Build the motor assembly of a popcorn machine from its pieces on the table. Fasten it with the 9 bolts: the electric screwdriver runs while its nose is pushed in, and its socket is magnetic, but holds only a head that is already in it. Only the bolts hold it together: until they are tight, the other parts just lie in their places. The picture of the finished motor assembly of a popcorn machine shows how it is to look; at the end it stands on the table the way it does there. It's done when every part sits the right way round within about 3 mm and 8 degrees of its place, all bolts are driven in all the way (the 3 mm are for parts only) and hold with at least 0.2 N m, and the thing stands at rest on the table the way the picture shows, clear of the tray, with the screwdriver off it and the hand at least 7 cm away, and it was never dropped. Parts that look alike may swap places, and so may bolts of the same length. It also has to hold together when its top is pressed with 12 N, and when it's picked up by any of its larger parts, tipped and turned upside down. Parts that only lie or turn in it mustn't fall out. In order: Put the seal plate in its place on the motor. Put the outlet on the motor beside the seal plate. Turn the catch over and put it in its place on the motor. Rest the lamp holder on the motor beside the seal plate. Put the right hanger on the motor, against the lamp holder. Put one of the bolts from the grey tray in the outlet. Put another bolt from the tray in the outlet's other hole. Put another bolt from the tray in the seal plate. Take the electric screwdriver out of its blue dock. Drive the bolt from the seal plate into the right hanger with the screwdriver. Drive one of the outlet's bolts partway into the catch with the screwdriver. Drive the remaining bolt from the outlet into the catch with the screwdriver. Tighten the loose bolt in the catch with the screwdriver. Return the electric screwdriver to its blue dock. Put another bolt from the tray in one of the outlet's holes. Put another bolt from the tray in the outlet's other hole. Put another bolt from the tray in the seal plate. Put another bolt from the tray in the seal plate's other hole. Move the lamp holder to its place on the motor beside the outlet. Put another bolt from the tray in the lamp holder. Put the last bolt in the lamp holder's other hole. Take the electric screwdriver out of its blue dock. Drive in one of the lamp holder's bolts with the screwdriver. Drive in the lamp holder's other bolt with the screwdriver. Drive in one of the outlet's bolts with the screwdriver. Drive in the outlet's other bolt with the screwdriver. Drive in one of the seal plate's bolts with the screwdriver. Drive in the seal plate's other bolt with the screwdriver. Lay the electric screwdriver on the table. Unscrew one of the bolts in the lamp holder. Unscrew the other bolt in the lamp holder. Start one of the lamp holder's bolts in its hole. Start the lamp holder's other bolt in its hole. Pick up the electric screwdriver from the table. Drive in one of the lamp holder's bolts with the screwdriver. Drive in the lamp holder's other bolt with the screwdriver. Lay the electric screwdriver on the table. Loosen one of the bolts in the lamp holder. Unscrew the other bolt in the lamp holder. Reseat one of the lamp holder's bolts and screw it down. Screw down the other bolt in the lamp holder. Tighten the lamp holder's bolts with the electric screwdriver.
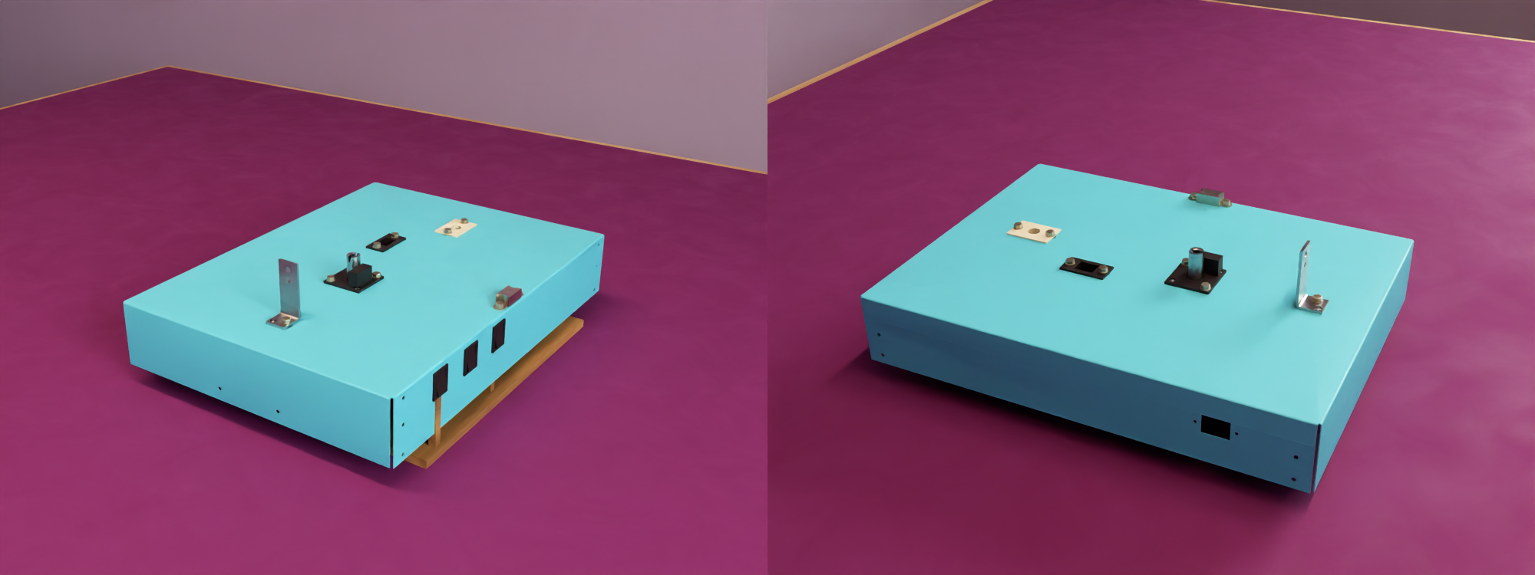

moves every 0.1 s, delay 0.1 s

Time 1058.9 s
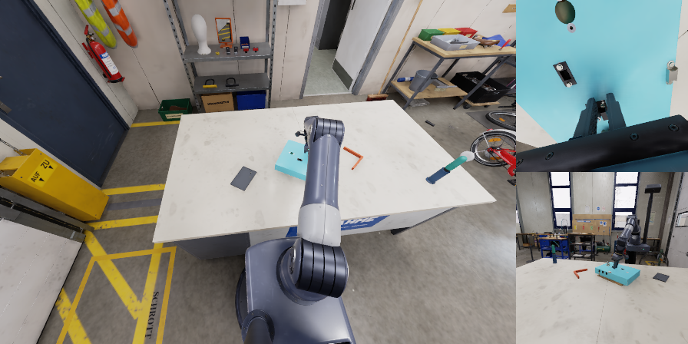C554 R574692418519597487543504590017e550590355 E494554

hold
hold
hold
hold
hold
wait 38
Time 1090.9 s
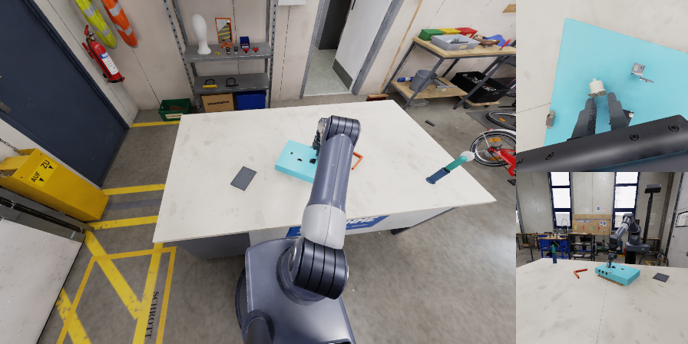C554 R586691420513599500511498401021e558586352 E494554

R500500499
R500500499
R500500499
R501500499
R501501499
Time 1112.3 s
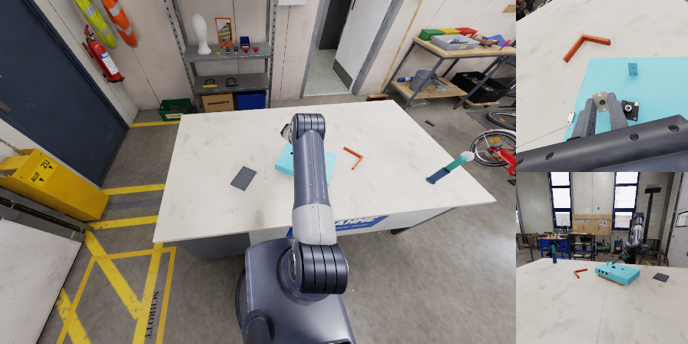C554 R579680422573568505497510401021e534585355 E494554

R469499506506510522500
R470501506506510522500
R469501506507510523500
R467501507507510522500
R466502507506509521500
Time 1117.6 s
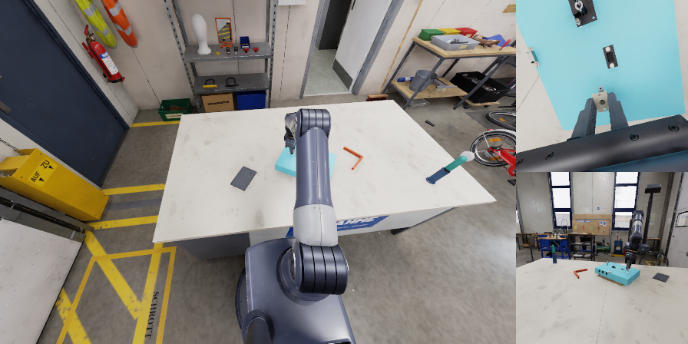C554 R549686429516598508458514410021e536580354 E494554

R500503500
R501502499
R501502499
hold
R500501499
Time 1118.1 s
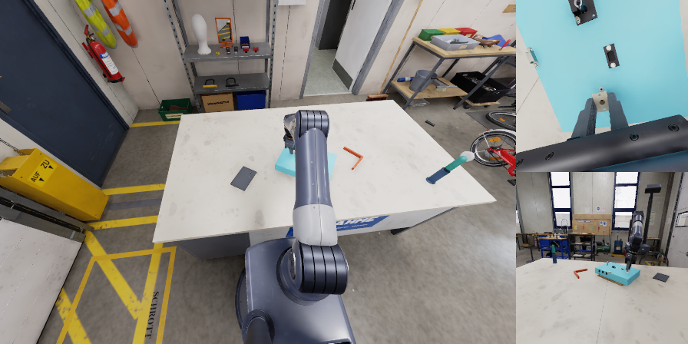C554 R549688429518598509458516411021e535582354 E494554

R500501499
R499501500
hold
R499500499
hold
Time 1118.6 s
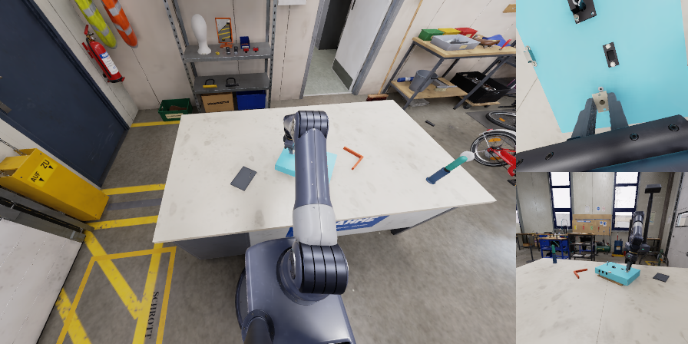C554 R548688430518598509458516411021e535582354 E494554

R500500500500500501500
R500500501499500503500
R501501500498500507500
R503501499497500510500
R504501499496500511500
R503501500496500511500
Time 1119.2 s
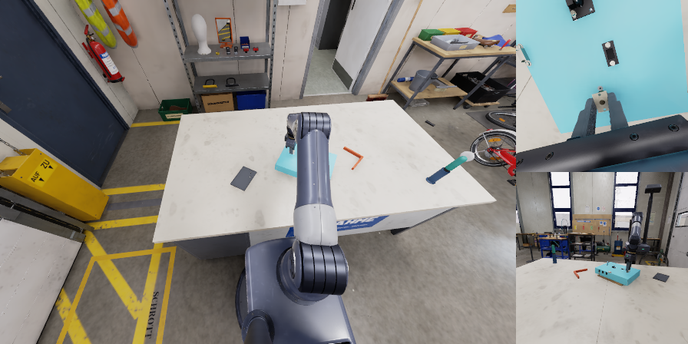C554 R549689430506600505457507410021e540586355 E494554

R502501499
R501502499499500502500
R500503498
R500504498
R500506498
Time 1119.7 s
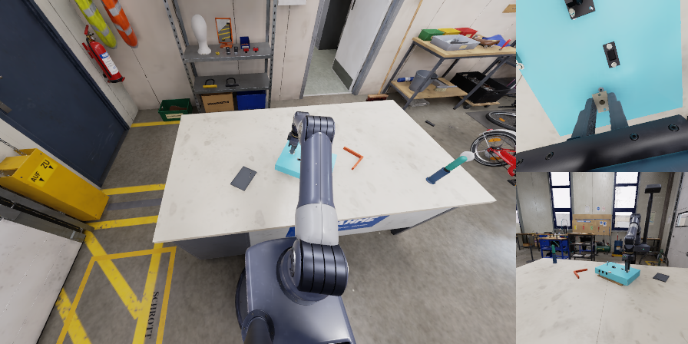C554 R549689430498600502456501410021e542588356 E494554

R500499499500500500500
hold
hold
hold
hold
hold
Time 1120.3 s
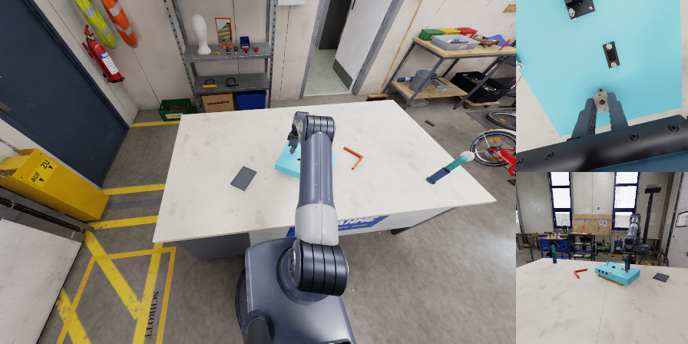C554 R549689430498600502456501410021e542588356 E494554

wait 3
R501499498
R501497499
R500495500500500499500
R499495499502500496500
R499497498503500493500
R499497498503500491500
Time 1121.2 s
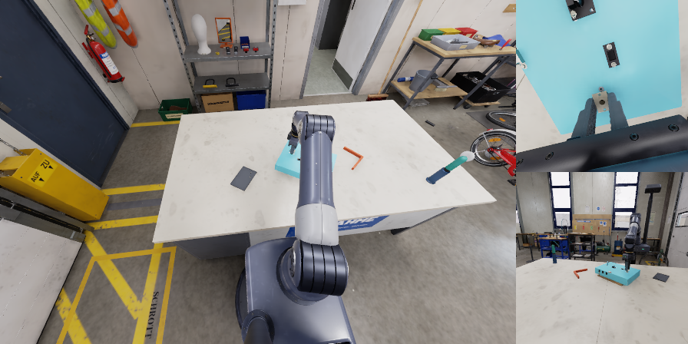C554 R549688430501600503456503410021e541586355 E494554

R498498498503500491500
R498498498503500491500
R499498499503500493500
R499499499501500496500
hold
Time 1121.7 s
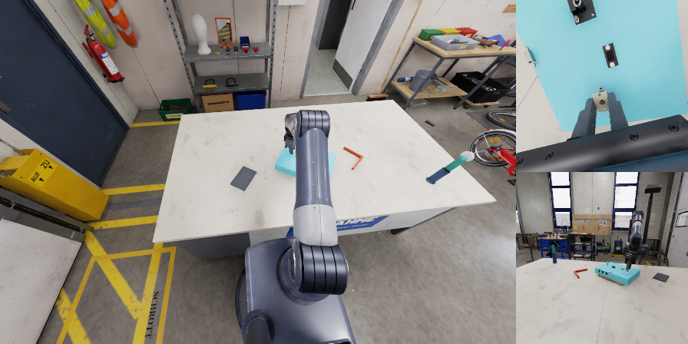C554 R548687430516598509458515411021e536581354 E494554

R500499499500500500500
hold
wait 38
R501500499
hold
R501501498
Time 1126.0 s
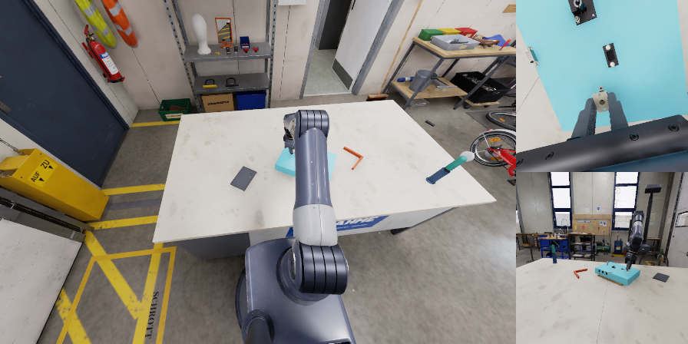C554 R548687429518598509458515411021e535581354 E494554

R501503498
R501503499
R501502499
R500501499
R500501499
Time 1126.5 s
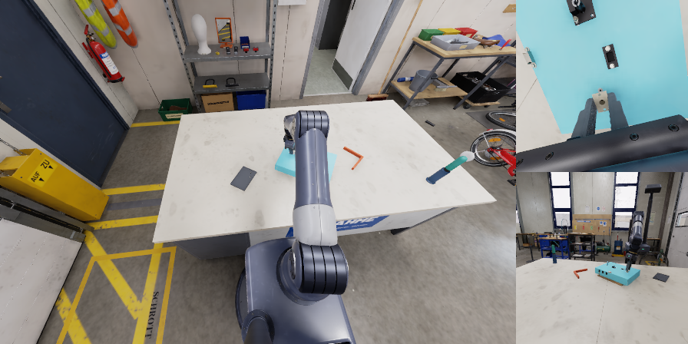C554 R549689429518598509458515411021e536582354 E494554

R500501499
R499501498
hold
R499501497
R499502498499500501500
R499502499499500503500
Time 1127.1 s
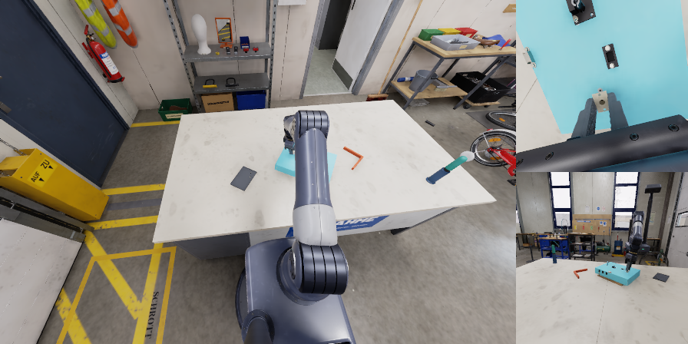C554 R548689429518598509458516411021e535582354 E494554

R500502499498500506500
R502502498496500509500
R502501498496500511500
R501501498496500512500
R501501498497500508500
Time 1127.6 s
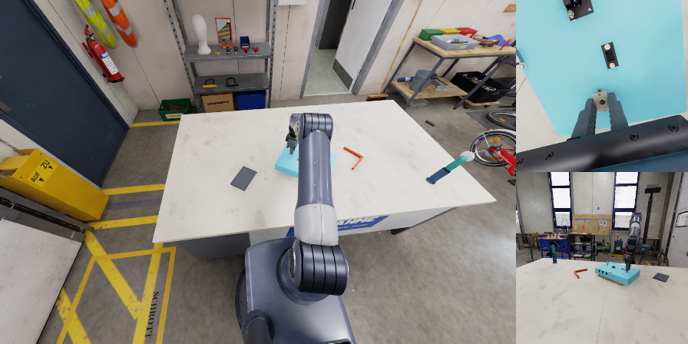C554 R549690429500600504456503410021e541586355 E494554

R501501498498500503500
R501502498
R501503498
R500504498
R500504498
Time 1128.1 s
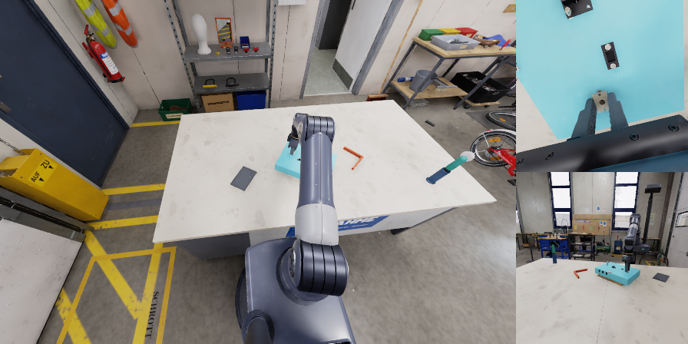C554 R549691429498600502456501410021e542588356 E494554

R500503498
R500502498
R501502498
R501502498
R501502498
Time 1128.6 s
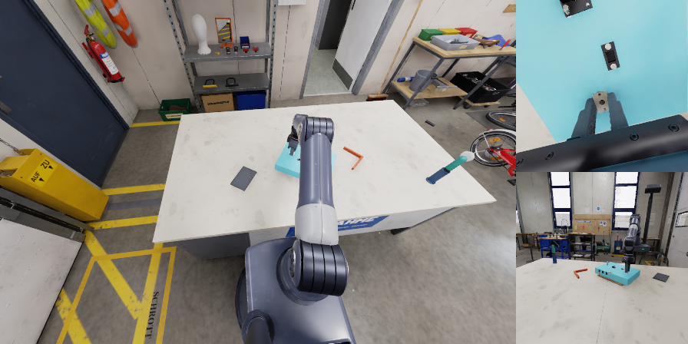C554 R549692430498600502456501410021e542589356 E494554

R501502498
hold
R501502498
hold
hold
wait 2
